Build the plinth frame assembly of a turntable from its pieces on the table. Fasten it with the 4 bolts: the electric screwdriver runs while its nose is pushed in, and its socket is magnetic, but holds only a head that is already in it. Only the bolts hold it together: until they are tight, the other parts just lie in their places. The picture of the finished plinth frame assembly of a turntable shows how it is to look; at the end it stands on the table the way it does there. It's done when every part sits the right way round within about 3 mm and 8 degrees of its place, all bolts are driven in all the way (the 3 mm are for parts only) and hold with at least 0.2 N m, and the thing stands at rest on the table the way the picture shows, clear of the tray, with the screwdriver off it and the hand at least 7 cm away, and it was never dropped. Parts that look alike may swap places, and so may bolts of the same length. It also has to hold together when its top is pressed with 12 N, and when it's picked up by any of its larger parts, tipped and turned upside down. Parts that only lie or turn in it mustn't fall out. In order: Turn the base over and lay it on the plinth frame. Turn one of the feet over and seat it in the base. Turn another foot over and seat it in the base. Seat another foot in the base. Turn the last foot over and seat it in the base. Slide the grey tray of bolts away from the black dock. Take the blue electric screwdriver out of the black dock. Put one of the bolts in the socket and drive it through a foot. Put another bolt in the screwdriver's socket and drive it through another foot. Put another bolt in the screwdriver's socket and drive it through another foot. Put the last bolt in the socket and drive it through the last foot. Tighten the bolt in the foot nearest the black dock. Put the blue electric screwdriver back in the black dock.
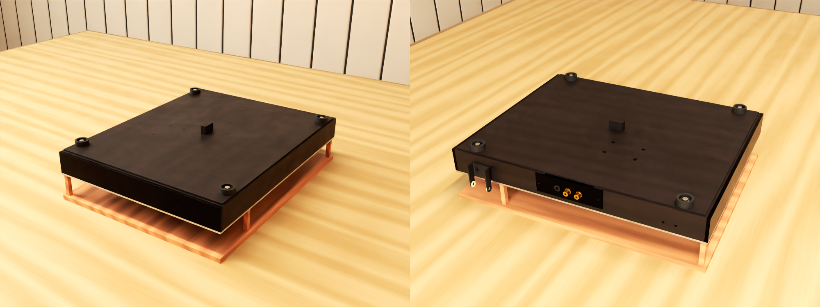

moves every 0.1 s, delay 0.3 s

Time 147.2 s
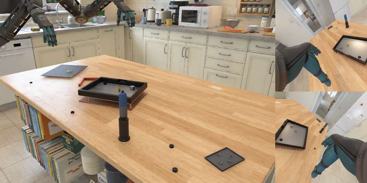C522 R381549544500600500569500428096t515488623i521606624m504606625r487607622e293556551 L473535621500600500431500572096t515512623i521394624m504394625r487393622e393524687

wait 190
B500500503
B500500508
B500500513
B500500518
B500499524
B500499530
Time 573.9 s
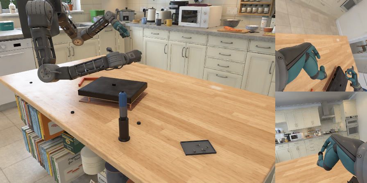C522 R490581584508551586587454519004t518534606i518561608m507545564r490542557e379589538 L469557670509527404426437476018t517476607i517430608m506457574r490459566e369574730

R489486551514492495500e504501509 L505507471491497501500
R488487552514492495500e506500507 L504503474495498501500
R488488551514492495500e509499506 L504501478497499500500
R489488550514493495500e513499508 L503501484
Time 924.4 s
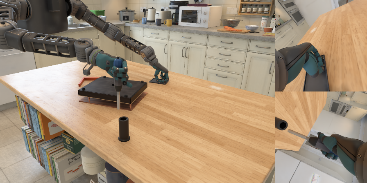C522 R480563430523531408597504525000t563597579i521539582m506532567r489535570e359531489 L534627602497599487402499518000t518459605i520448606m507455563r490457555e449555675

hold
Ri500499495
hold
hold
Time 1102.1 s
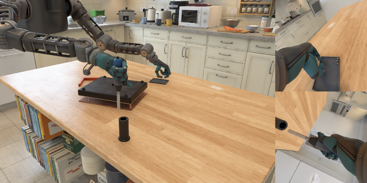C522 R480562430523531408597504525000t564597579i521537581m505531566r489534568e359531489 L538623612504599487401502483002t517466606i518440608m506457574r490460566e435570664

L500504496
L499504497500500499500
L500503498
L500503499
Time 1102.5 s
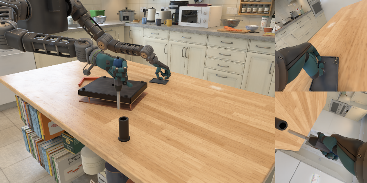C522 R480563430523531408597504525000t564597579i521537581m505531566r489534568e359531489 L538625611505599487402503483002t517466606i518440608m506457574r490460566e436569665

L501503499
L500504499
L500504499
L500504500
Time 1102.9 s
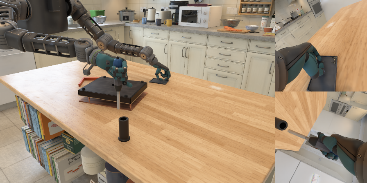C522 R480563430523531408597504525000t564597579i521537581m505531566r489534568e359531489 L538627611506599487402504483002t517466606i518440608m506457574r490460566e436569664

L501503500
L500500500
hold
hold
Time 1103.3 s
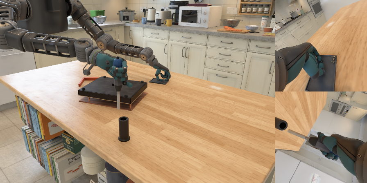C522 R480563430523531408597504525000t564597579i521537581m505531566r489534568e359531489 L538628610506599487402504483002t517466606i518440608m506457574r490460566e436569663

hold
hold
hold
hold
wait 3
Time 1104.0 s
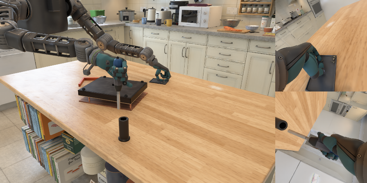C522 R480563430523531408597504525000t564597579i521537581m505531566r489534568e359531489 L538628610506599487402504483002t517466606i518440608m506457574r490460566e436569663

L501499500
L501498500t500500501
hold
L500498500
hold
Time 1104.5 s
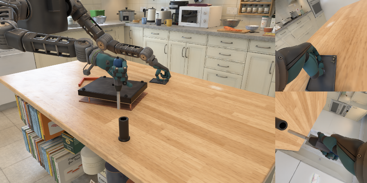C522 R480563430523531408597504525000t564597579i521537581m505531566r489534568e359531489 L538628610506599487402504483002t517466606i518440608m506457574r490460566e436569663

hold
hold
hold
hold
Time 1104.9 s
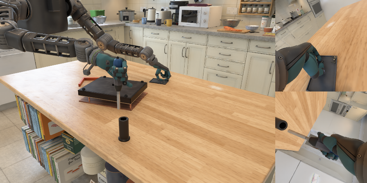C522 R480563430523531408597504525000t564597579i521537581m505531566r489534568e359531489 L538627611506599487402504483002t517466607i518440608m506457574r490460566e436569664

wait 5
L500500500
L500501500
hold
L500502500
L500502500
L500503501
L500500500t500500499
hold
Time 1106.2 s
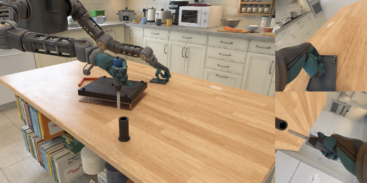C522 R480563430523531408597504525000t564597579i521537581m505531566r489534568e359531489 L538627611506599487402504483002t517466607i518440608m506457574r490460566e436570664

hold
hold
hold
hold
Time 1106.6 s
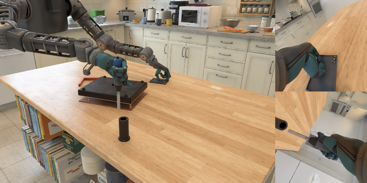C522 R480563430523531408597504525000t564597579i521537581m505531566r489534568e359531489 L538628611506599487402504483002t517465606i518440608m506457574r490460566e436570664

hold
hold
hold
hold
L500500500
L499501500
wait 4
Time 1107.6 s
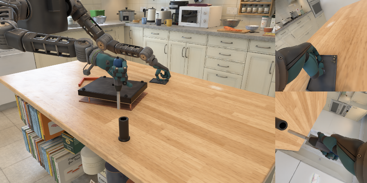C522 R480563430523531408597504525000t564597579i521537581m505531566r489534568e359531489 L538628611506599487402504483002t517466606i518440608m506457574r490460566e436570664

Lt500500501
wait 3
L500501500
L500503500
L500504500t500500499i500502499
L500505500t500497499i500504498m500500498r500500498
Lt501495498i501506497m500500497r500500497
Lt501495498i501505498m500500497r500500497
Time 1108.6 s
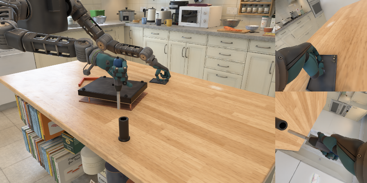C522 R480563430523531408597504525000t564597579i521537581m505531566r489534568e359531489 L538628611506599487402504483001t517465606i518440608m506457574r490460566e435570664

L499504501m500500497r500500497
L500504500t499504503i499496503m500500502r500500503
L500505500t499504503i499498502r500500503
Lt500500502i500501501m500500501r500499501
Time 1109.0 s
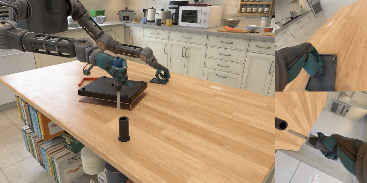C522 R480563430523531408597504525000t564597579i521537581m505531566r489534568e359531489 L538629611506599487402504483000t518460603i519446605m507457571r490460563e435570664

L498506501t501498500i501504499m500500497r500500497
Li501503499r500500497
Lt500497500i500503499m500500497r500500497
Li500503499m500500497r500500497
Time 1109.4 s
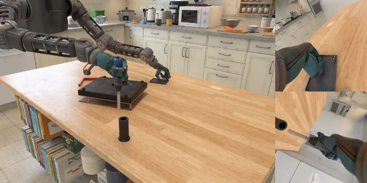C522 R480562430523531408597504525000t564597579i521537581m505531566r489534568e359531489 L539628611506599487402504483000t518462604i519446606m507457572r490459565e436570664

Lt500496500i500504499m500500497
Lm500500497r500499497
Lm500500497
Lr500499497
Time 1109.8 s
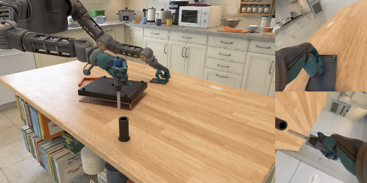C522 R480562430523531408597504525000t564597579i521537581m505531566r489534568e359531489 L539628611506599487402504483000t518461603i519447606m507457568r490460561e436570664

Li501504498m500499498r500499498
hold
Lt501496499m500499499r500499499
Lm500499499r500499499e489506485
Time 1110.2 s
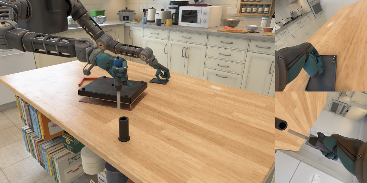C522 R480562430523531408597504525000t564597579i521537581m505531566r489534568e359531489 L539628611506599486402504483000t518461604i519447606m507457564r490458557e435570664

hold
hold
hold
L497504500
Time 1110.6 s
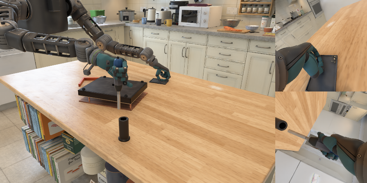C522 R480563430523531408597504525000t564597579i521537581m505531566r489534568e359531489 L539628611506599486402504483000t518461604i520447606m507455563r490457556e434570662

L497501500e501500504
L498497500
L499493500t500496499i500505498e503499508
L500488499t500495498
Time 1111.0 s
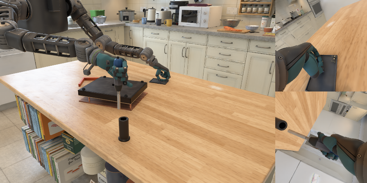C522 R480562430523531408597504525000t564597579i521537581m505531566r489534568e359531489 L539628611506599487402504483000t518460604i520447606m507455563r490457556e433571660

L501485500e504497510
L501490500i501506497
hold
L500500500t501494497
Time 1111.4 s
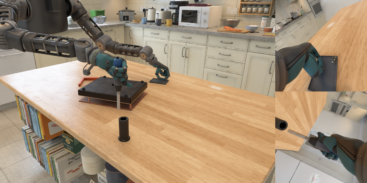C522 R480563430523531408597504525000t564597579i521537581m505531566r489534568e359531489 L538625611506599487402504483000t518460605i519447607m507455563r490457556e434571663

hold
L500500500
hold
hold
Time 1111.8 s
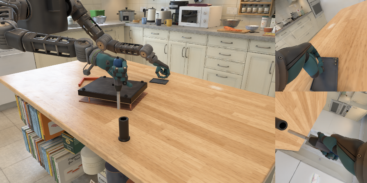C522 R480562430523531408597504525000t564597579i521537581m505531566r489534568e359531489 L538623611506599487402504483000t518460605i519448607m507455563r490457556e435570664

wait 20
Lt500494497
hold
hold
hold
hold
hold
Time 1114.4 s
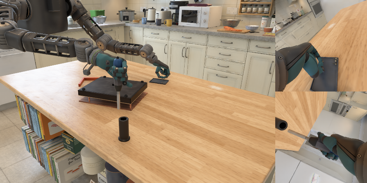C522 R480563430523531408597504525000t564597579i521537581m505531566r489534568e359531489 L538623611506599487402504483000t518460605i519448607m507455563r490457556e435570664

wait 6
R500499501 L499499499499500500500
R500499506502498500500 L495496498497500500500
R501499514503496499500 L489492498495501500500
R501499526504494498500 L480487498492501501500
R501498536506492498500 L471483498488502501500
R501498546507489497500 L464482496484502502500
